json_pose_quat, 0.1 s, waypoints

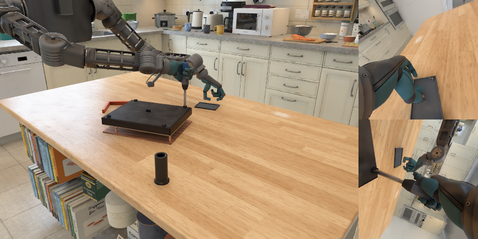R 674 249 204, 85 41 -33, -44 90 -3, 0, tips 65 96 78, 21 32 75, 5 29 62, -11 31 64. L 607 474 31, 9 -11 -99, -79 -61 0, 16, tips 18 -25 107, 17 -69 108, 6 -43 74, -10 -40 66. Base. Camera 1432 -708 521, -62 69 -38, 75 67 -1
{"right": {"position": [0.674, 0.249, 0.204], "rotation": [0.568, -0.192, 0.791, 0.122], "gripper": 0.000, "thumb": [0.065, 0.096, 0.078], "index": [0.021, 0.032, 0.075], "middle": [0.005, 0.029, 0.062], "ring": [-0.011, 0.031, 0.064]}, "left": {"position": [0.607, 0.474, 0.031], "rotation": [0.029, 0.895, -0.440, 0.063], "gripper": 0.016, "thumb": [0.018, -0.025, 0.107], "index": [0.017, -0.069, 0.108], "middle": [0.006, -0.043, 0.074], "ring": [-0.010, -0.040, 0.066]}, "base": [0.000, 0.000, 0.000]}

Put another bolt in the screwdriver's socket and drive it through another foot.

{"right": {"position": [0.674, 0.250, 0.202], "rotation": [0.567, -0.192, 0.792, 0.123], "thumb": [0.065, 0.096, 0.080], "index": [0.021, 0.032, 0.070], "middle": [0.005, 0.032, 0.058], "ring": [-0.011, 0.033, 0.060]}, "left": {"gripper": 0.015, "thumb": [0.017, -0.025, 0.107], "index": [0.018, -0.068, 0.108], "ring": [-0.010, -0.040, 0.065]}}
